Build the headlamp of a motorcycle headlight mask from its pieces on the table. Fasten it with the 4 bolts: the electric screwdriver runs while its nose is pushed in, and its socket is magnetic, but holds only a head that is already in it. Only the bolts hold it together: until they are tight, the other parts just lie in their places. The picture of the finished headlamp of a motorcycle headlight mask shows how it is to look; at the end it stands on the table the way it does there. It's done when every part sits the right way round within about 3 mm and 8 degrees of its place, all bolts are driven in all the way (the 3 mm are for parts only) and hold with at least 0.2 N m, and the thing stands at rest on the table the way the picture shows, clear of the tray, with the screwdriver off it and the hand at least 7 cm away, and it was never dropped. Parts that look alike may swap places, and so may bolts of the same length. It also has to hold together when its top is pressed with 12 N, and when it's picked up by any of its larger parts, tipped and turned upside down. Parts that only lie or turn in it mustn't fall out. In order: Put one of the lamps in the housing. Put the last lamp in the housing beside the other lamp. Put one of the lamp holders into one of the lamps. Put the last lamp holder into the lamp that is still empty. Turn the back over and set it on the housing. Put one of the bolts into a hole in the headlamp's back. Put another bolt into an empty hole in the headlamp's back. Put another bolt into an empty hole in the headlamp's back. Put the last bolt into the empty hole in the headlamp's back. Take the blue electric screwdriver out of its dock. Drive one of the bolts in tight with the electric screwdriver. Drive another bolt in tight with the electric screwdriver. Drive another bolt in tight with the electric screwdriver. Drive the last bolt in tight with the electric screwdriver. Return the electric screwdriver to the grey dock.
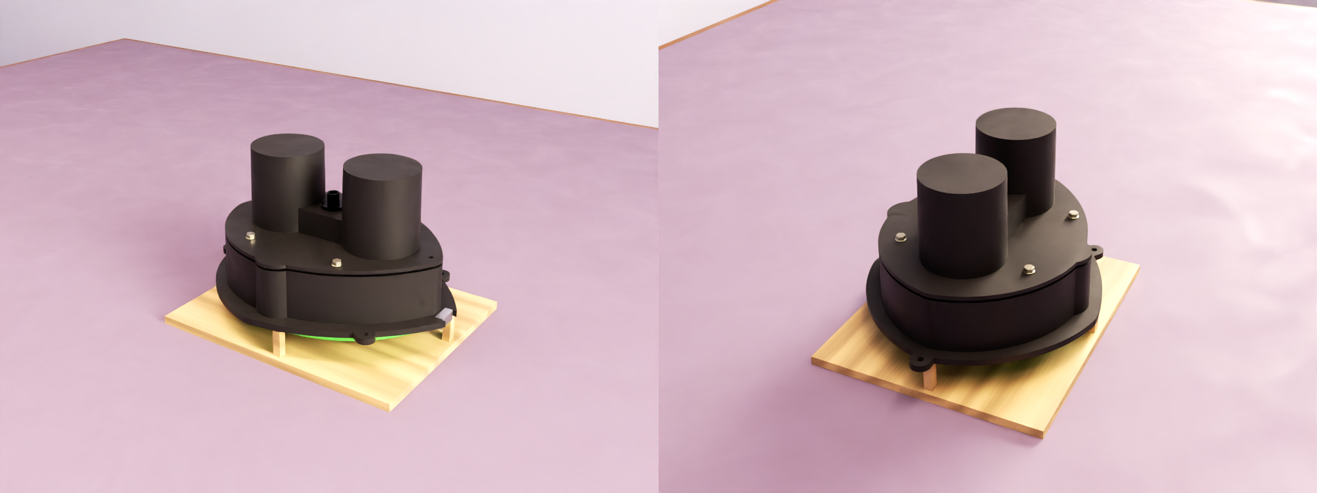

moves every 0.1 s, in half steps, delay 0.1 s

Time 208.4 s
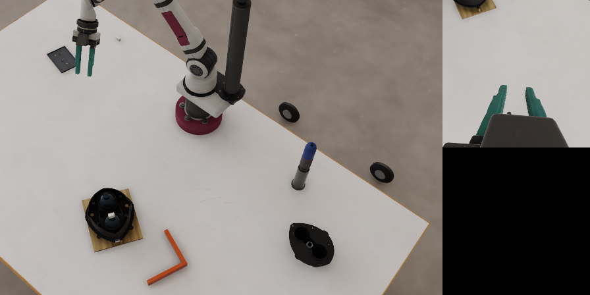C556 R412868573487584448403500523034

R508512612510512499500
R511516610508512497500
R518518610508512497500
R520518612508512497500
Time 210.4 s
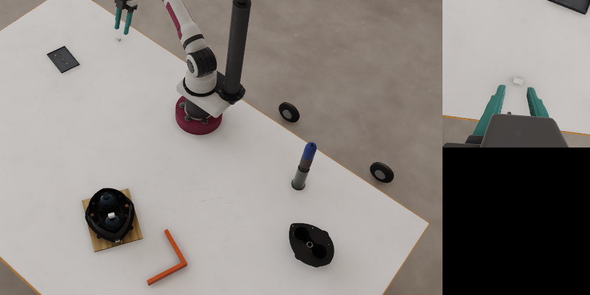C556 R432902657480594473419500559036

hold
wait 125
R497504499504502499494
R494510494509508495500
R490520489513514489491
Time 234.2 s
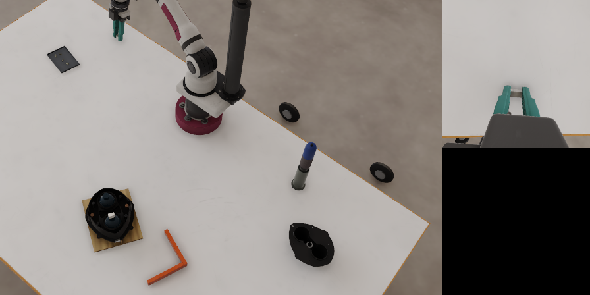C556 R428907653488599489428499569018

R485414457497486499500
R475418437497484499500
R471426423497484499500
R469434413497482499500
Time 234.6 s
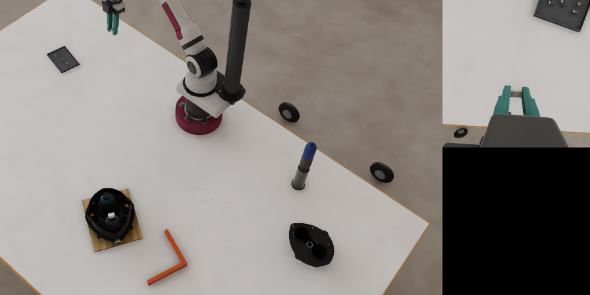C556 R425890643489599488422498562018

R469444407497482499500
R471452400498482501500
R472458395498482501500
R473464395497484499500
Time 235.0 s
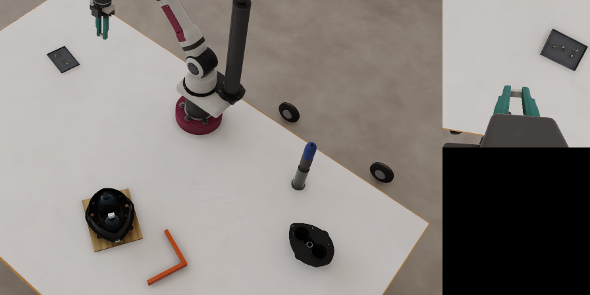C556 R419879623490599488415498552018

R477470394497484499500
R478474391497484499500
R480478388497484499500
R483480387496484501500
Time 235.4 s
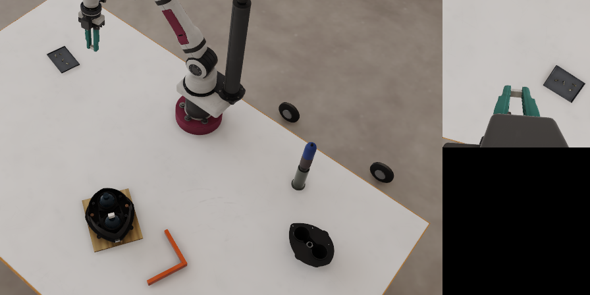C556 R414873601493599487409499542018

R487482386496484501500
R491482384497484499500
R495484385497484499500
R499488384498484501500
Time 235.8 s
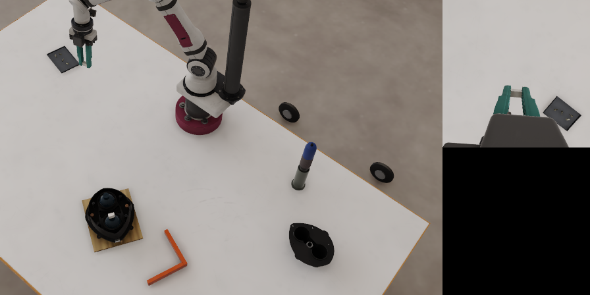C556 R412869578494599486405499532018

R502490385498484501500
R506490384497484499500
R508490385496484499500
R514492383496484499500
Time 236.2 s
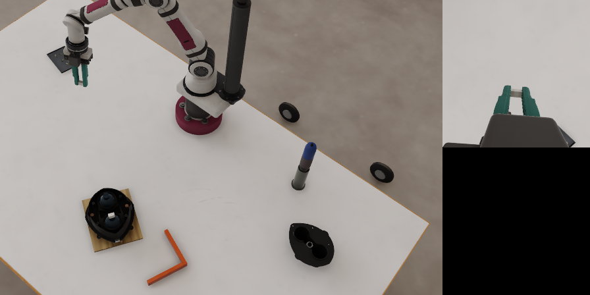C556 R412866555496599486402499521018

R516496384497484499500
R521498385497486499500
R523500386497486499500
R528502386496484499500
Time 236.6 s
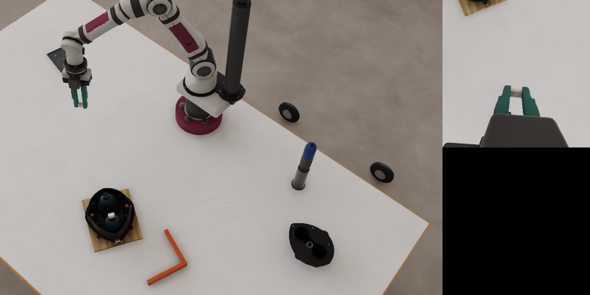C556 R416866531497599485401499510018

R530504386497482499500
R530508388497484499500
R532510387497484499500
R537512387496482499500
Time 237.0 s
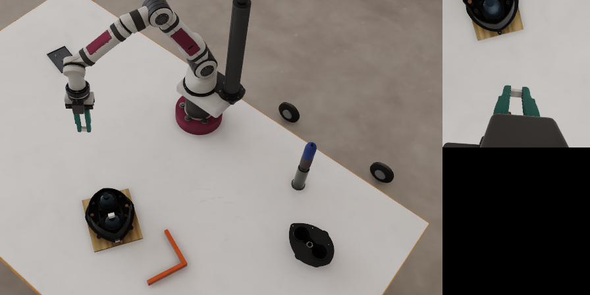C556 R422867508500599485400499499018

R540514390496482501500
R541518394498482501500
R546522395497482499500
R549526398497482499500
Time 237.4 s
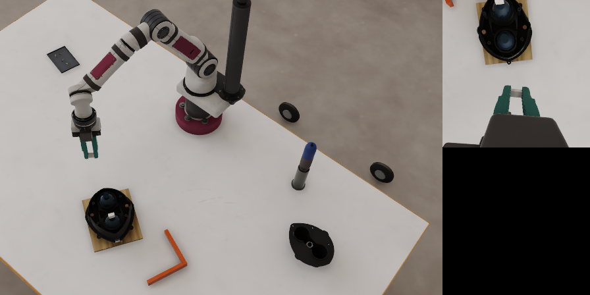C556 R430870486501599485401499486018

R547534405497480499500
R543546419497478499500
R533550437497482499500
R519548464498488501500
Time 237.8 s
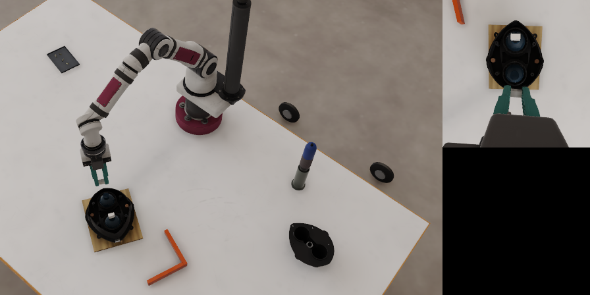C556 R439878468504599485404500472018

R507536483
R502520495498496501500
hold
hold
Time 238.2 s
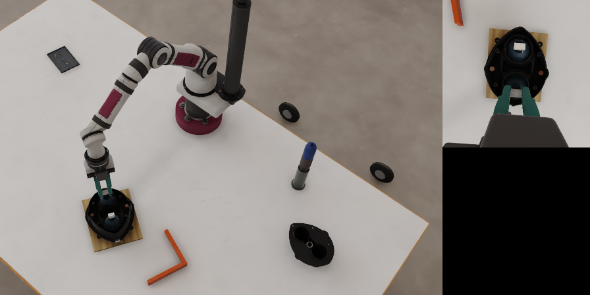C556 R441884465504599485405499467018

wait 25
R500502500
R500504500497502497500
R500506500494502496500
R501506502495500498500
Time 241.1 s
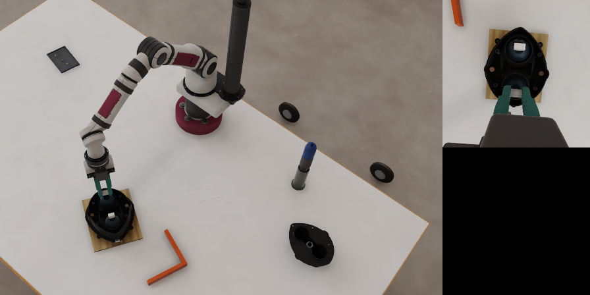C556 R441884465505598483405500468018

R503506501
R502508499
R500508500
R500508500
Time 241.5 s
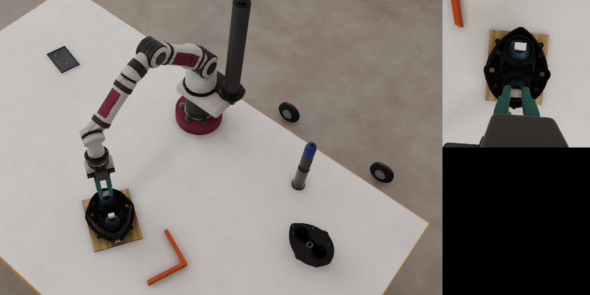C556 R441886465506598481405500468018

hold
R500504500
R500504500
R502504499
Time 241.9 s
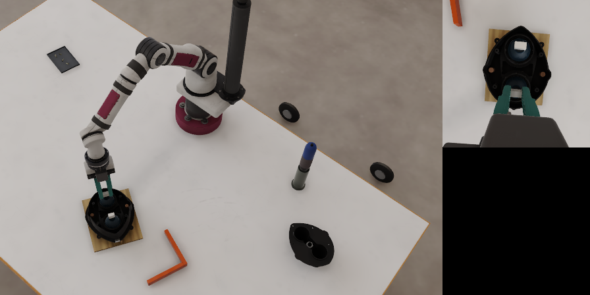C556 R441887465506598482405500468018

R502504499
hold
R500500500
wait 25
R500500500500500500515
R500500500500500500509
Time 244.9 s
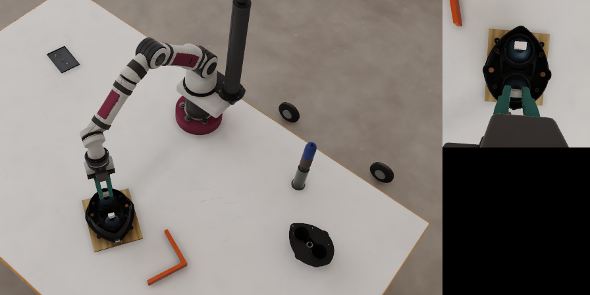C556 R441887465506598482405500468018

hold
hold
hold
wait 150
R502492499
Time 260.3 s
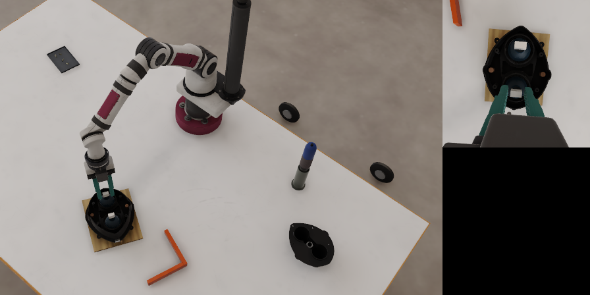C556 R441887465506598482405500468027

R504474499503504501500
R516458497510512503500
R538444493518524504500
R564442488527532505500
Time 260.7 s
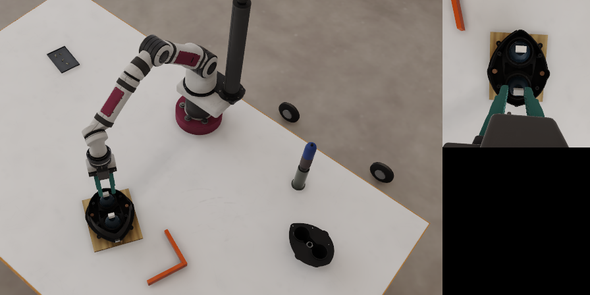C556 R443881464504599485404500473027

R585450483531538504500
R599464480532540501503
R603472480532538499500
R606480482531538498507
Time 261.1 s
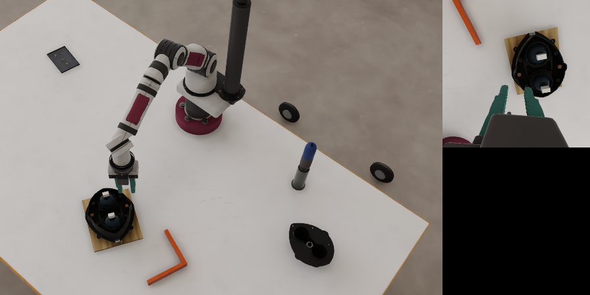C556 R461871460499600506400499500027

R607484484530538496500
R607488484529536492503
R608492483526534491500
R610498482526534489504
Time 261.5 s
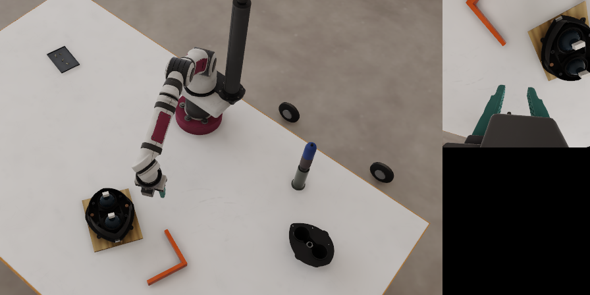C556 R482868457506596526403499526037

R610502482528536488500
R608504483527536486503
R608504483524536483500
R608506481521534482503
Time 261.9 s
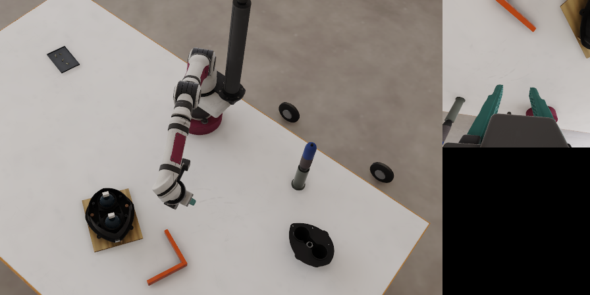C556 R504868453520589540413498549043

R609510478521534482500
R610514480522536479504
R608516481520536478500
R608520481519536476503
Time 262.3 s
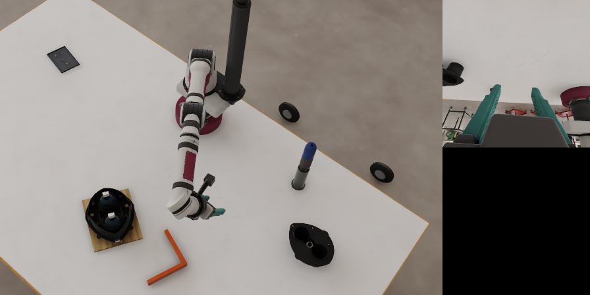C556 R526870450541579546427498568050

R605522480517536475500
R603526480517536475504
R603530479514536474500
R602536477512538473504
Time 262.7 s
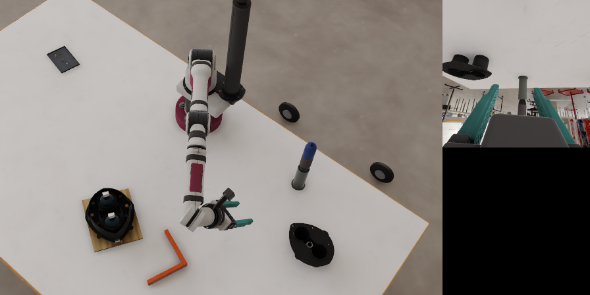C556 R548875446563565542445498584057

R600544477512538473500
R595552479510538473500
R587562482507540472500
R572570483505538473500
